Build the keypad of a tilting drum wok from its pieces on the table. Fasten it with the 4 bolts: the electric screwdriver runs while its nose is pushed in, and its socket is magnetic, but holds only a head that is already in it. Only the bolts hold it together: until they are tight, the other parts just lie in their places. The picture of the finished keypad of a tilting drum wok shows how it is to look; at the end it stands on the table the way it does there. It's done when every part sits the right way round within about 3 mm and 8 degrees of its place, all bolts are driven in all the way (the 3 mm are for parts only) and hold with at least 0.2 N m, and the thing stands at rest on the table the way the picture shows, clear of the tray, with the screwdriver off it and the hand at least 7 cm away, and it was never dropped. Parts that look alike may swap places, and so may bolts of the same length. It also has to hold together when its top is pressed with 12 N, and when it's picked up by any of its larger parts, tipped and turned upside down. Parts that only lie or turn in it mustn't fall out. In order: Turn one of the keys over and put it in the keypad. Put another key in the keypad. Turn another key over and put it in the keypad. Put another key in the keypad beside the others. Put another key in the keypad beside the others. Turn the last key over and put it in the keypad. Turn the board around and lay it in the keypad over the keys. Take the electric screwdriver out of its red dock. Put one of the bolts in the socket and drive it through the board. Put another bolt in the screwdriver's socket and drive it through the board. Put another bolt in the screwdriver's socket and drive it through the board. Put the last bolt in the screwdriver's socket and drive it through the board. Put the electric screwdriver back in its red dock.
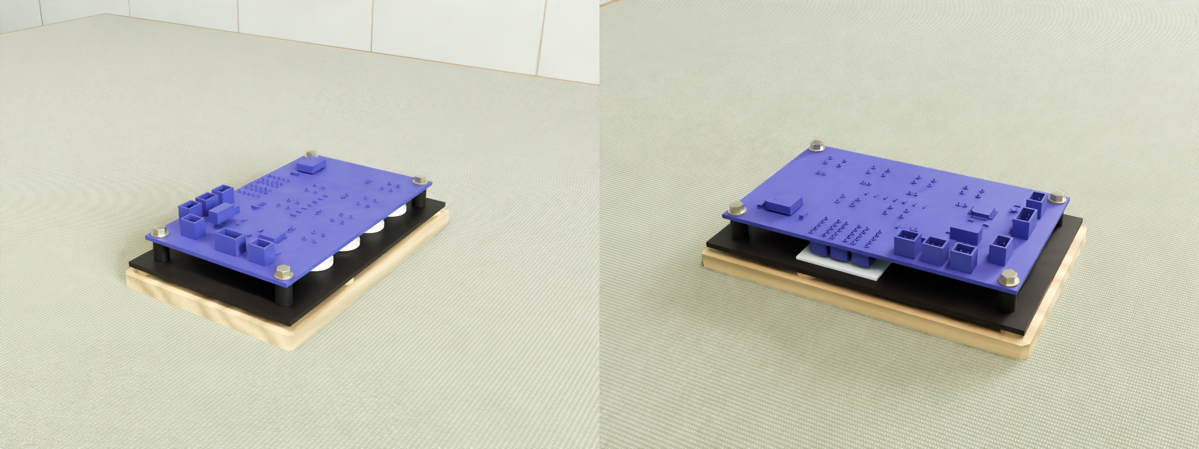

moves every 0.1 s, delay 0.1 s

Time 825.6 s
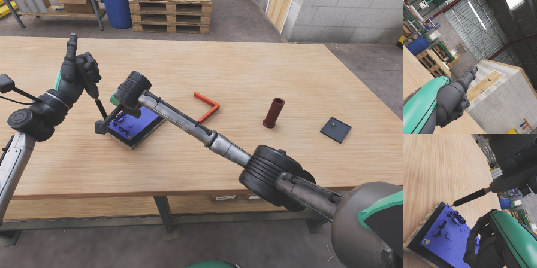C550 R449609359513595530419492558000t517542605i519552607m507545563r490543556l478542551e536584294 L439566363587486547549517415000t567405580i522461574m505466569r489467568l471457574e414592237 E482542

R499502510484502511500t503514491i503487492e503487511
R500501510484502511500
R500501509484502511500
R500501509484502510500
R499501509484502510500
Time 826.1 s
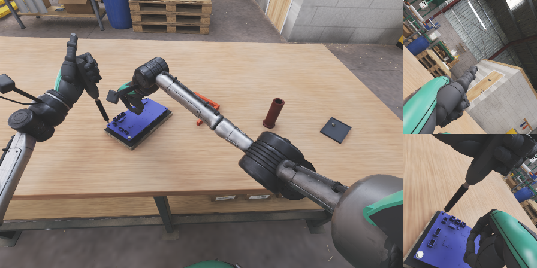C550 R448610364494600501423495563000t517542606i519552607m507545563r490543556l478542551e536579298 L439566363587486547549517415000t567405580i522461574m505466569r489467568l471457574e414592237 E482542

R499503508484502510500
R499505507486502509500
R500509506489502507500
R500512504493501505500
R500515502496501503500
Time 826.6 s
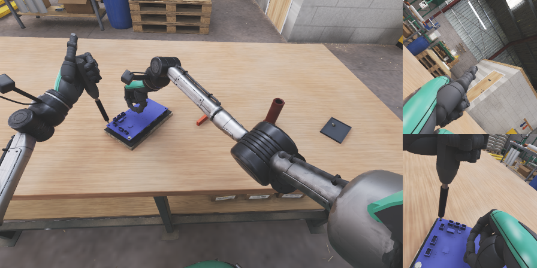C550 R446613367479595476425500566000t517542606i519552607m507545563r490543556l478542551e532574300 L439566363587486547549517415000t567405580i522461574m505466569r489467568l471457574e414592237 E482542

R500517501
R500514500
R500508499
R500503499
hold
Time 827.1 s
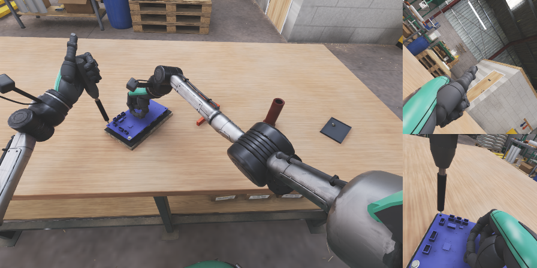C550 R446620367477594474425500567000t517542606i519552607m507545563r490543556l478542551e530574300 L439566363587486547549517415000t567405580i522461574m505466569r489467568l471457574e414592237 E482542

hold
hold
hold
hold
hold
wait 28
